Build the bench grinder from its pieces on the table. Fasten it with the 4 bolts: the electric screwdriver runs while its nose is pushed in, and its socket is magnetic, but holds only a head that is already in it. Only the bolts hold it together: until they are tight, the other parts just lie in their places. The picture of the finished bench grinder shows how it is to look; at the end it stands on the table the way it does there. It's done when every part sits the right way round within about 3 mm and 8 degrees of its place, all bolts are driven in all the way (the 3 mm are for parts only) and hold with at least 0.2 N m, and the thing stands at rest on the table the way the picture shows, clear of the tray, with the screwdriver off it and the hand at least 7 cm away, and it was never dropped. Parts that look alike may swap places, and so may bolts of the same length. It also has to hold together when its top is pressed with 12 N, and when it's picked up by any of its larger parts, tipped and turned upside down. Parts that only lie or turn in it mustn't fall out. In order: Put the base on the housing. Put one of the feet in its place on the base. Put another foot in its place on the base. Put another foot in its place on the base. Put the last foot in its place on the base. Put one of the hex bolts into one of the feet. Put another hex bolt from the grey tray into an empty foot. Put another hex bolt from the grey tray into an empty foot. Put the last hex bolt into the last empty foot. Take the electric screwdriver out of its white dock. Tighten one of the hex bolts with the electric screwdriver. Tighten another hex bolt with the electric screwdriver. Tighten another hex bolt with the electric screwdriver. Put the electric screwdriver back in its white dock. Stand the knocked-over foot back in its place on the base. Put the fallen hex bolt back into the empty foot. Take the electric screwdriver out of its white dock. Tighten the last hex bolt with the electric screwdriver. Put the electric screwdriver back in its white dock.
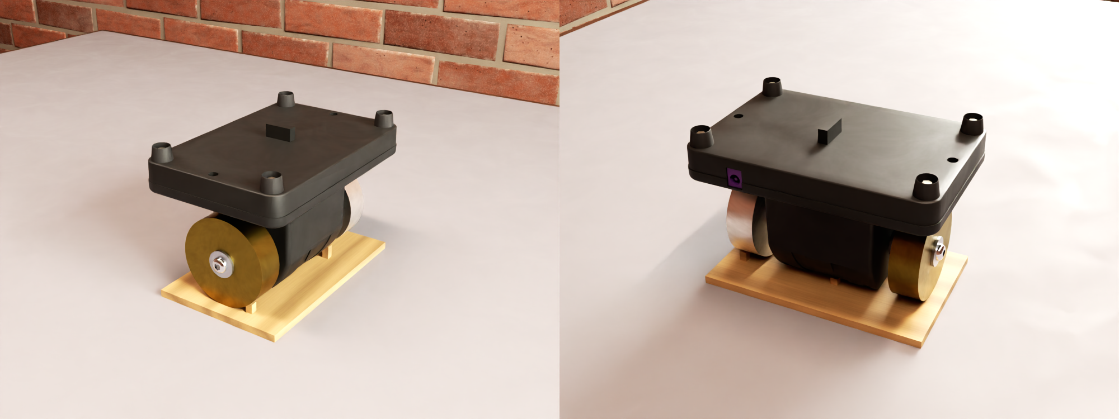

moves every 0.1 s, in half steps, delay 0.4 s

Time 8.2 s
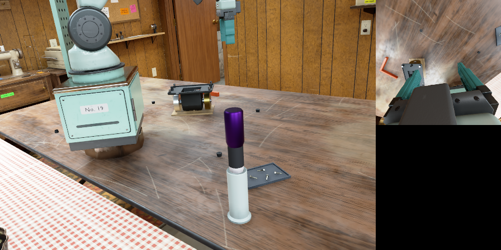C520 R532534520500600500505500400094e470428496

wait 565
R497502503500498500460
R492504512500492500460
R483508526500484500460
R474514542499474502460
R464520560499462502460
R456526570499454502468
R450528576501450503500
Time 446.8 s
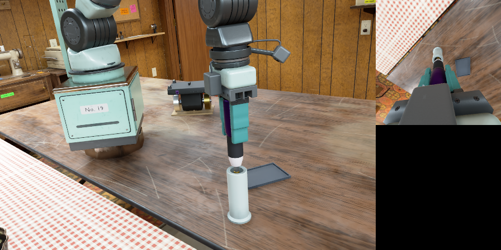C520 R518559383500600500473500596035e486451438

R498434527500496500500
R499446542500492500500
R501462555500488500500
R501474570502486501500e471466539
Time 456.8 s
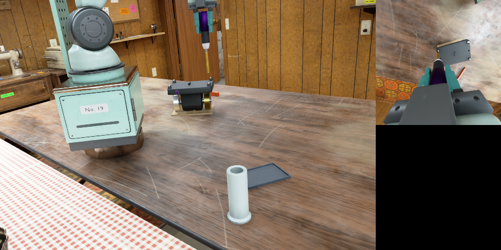C520 R515526549500600500403500524035e463426501

R500510500
R500508500
R498508499
R498510499
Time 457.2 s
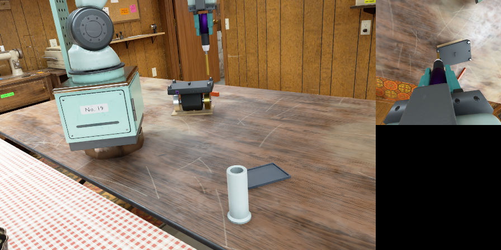C520 R515528549500600500403500524035e464426502

R501510498
R501508498
R500508500
R499510502
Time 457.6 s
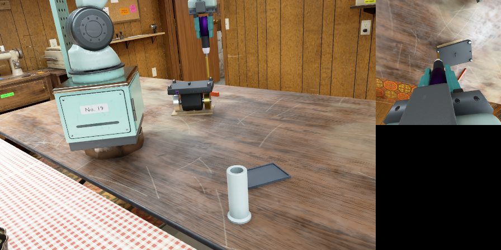C520 R515531549500600500403500524035e465427502

R500508500
R500506500
R500506500
R500506500
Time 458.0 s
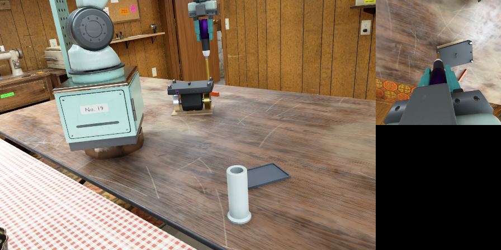C520 R515533549500600500403500524035e466427503

R500506500
R500506500
R500506500
R500506500
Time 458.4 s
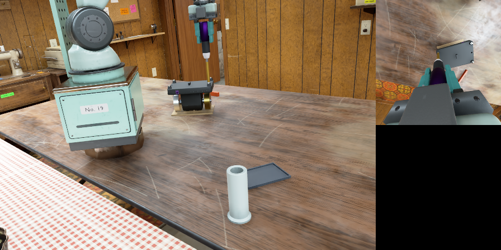C520 R515535549500600500403500524035e467428504

R500508500
hold
R500506500
R500508500
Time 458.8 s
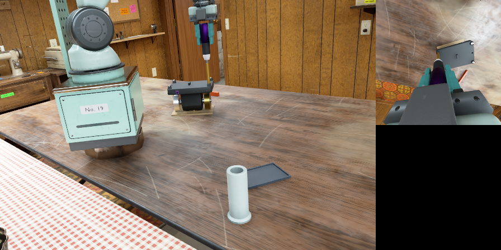C520 R515536549500600500403500524035e467428504

hold
R500508500
R500508500
hold
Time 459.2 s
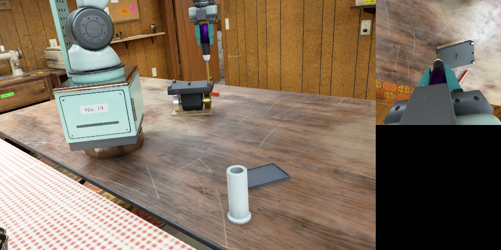C520 R515537549500600500403500524035e468429504

hold
R498508499
hold
hold
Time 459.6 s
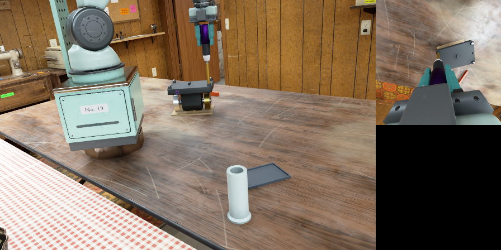C520 R515537549500600500403500524035e468429504

hold
R499508502
hold
hold
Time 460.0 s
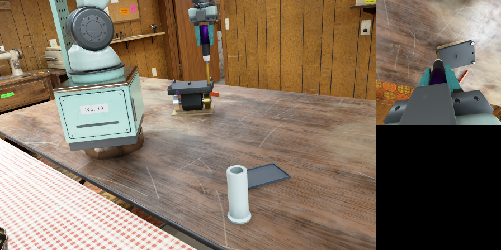C520 R515538549500600500403500524035e468429504

hold
R500508500
hold
hold
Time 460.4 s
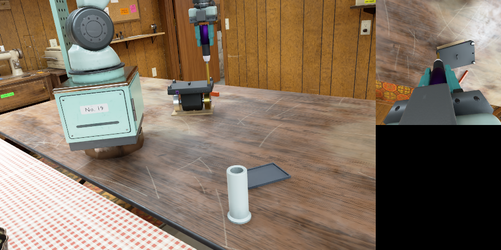C520 R515538549500600500403500524035e468429505

R500508500
hold
hold
hold
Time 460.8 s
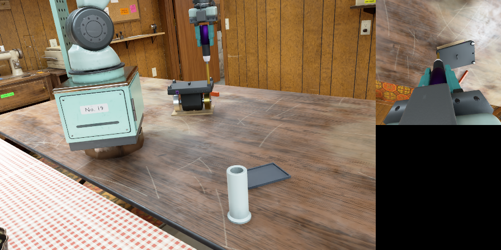C520 R515538549500600500403500524035e468429505

hold
hold
hold
hold
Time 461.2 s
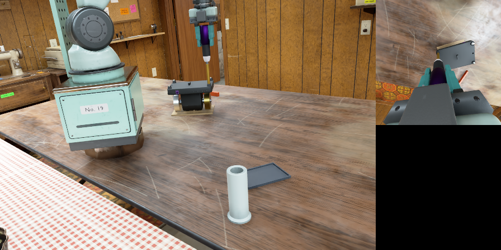C520 R515538549500600500403500524035e468429505

R500508500
hold
R499508502
hold
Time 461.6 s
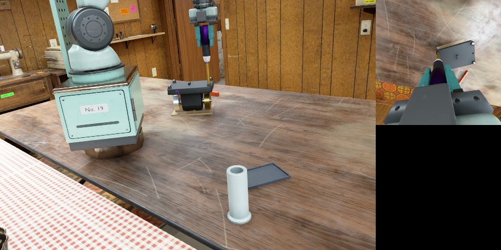C520 R515538549500600500403500524035e468429505

hold
hold
R499508502
hold
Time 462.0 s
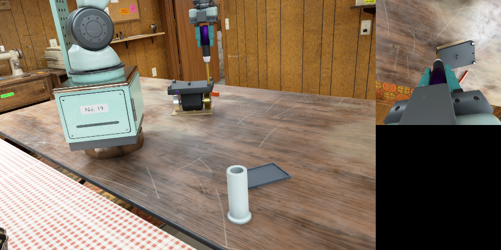C520 R515538549500600500403500525035e469429505

hold
R500508500
hold
hold
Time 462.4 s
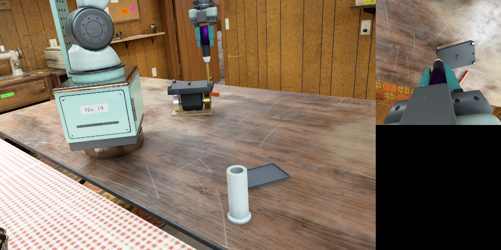C520 R515538549500600500403500524035e469429505

hold
hold
hold
hold
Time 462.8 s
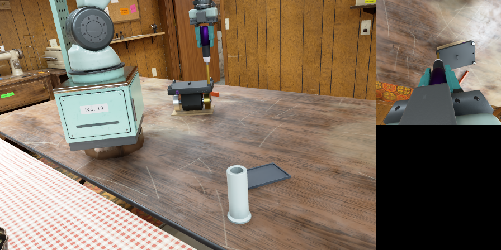C520 R515539549500600500403500524035e469429505

hold
hold
R497508501
hold
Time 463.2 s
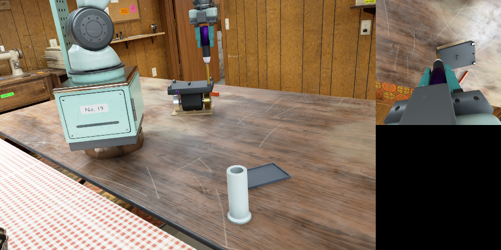C520 R515539549500600500403500524035e469429505

hold
hold
hold
hold
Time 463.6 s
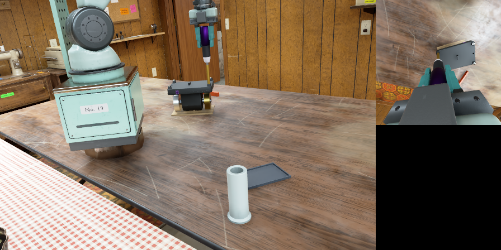C520 R515539549500600500403500524035e469429505

hold
hold
hold
hold
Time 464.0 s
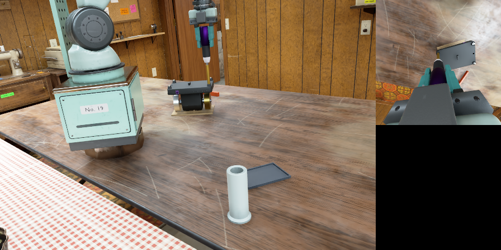C520 R515539549500600500403500524035e469429505

hold
hold
hold
hold
hold
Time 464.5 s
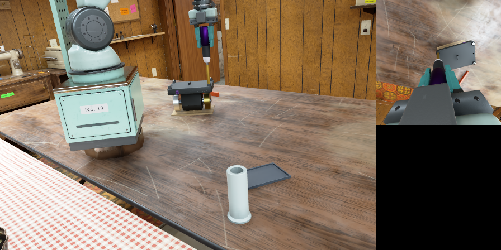C520 R515539549500600500403500524035e469429505

hold
hold
hold
hold
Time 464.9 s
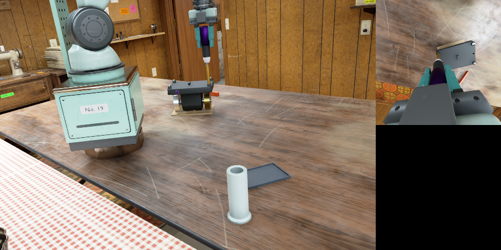C520 R515539549500600500403500524035e469429505

hold
hold
hold
hold
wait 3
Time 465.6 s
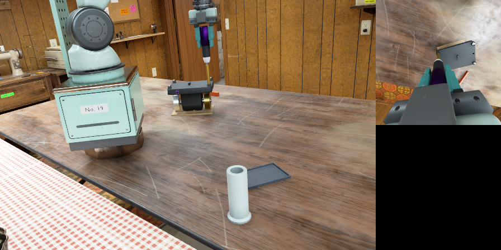C520 R515539549500600500403500524035e469429505

hold
hold
hold
hold
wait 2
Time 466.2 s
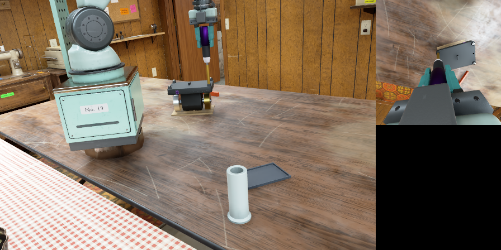C520 R515539549500600500403500524035e469429505

hold
hold
hold
hold
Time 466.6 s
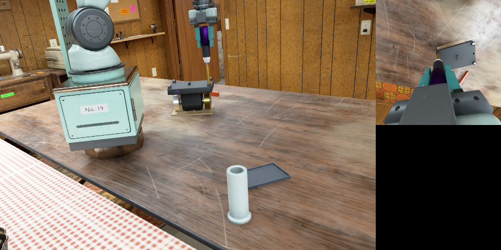C520 R515539549500600500403500524035e469429505

hold
hold
hold
hold
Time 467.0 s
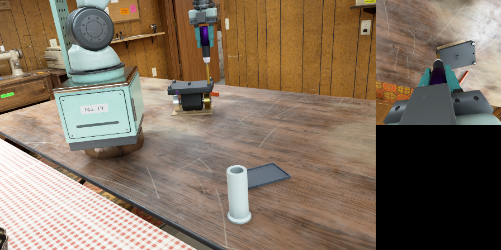C520 R515539549500600500403500524035e469429505

hold
hold
hold
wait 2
R500506500
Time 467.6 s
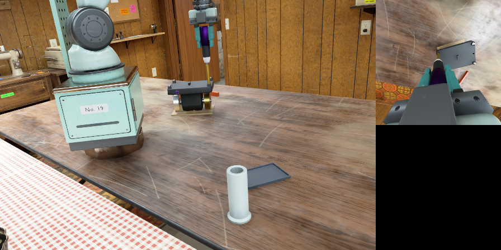C520 R515539549500600500403500524035e469429505

R500504500
R499502502
R499498502
R500492500
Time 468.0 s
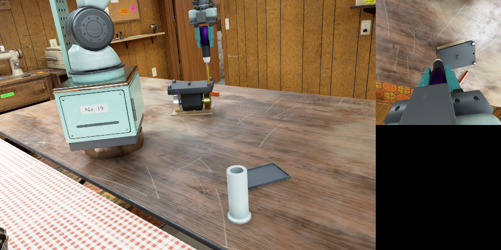C520 R515539549500600500403500524035e469429505

R500486500
R500478500
R499468502
R494466504500496500500
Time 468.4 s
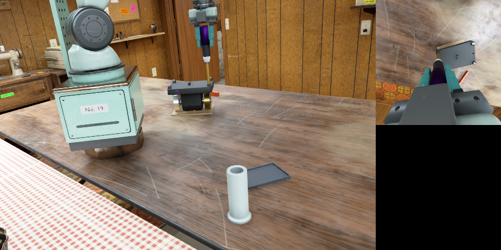C520 R515538549500600500403500524035e468429505

R479470519500482500500
R460478533500466500500
R448484544500456500500
R440486550500450500500
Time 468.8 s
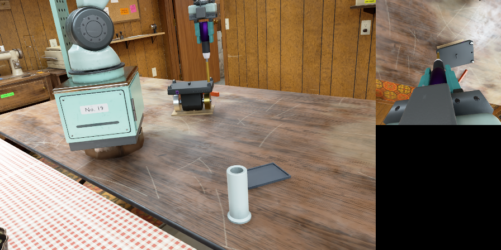C520 R515534549500600500403500525035e466428504

R439488552500448500500
R439488554500446500500
R440486554500446500500
R439484554500446500500
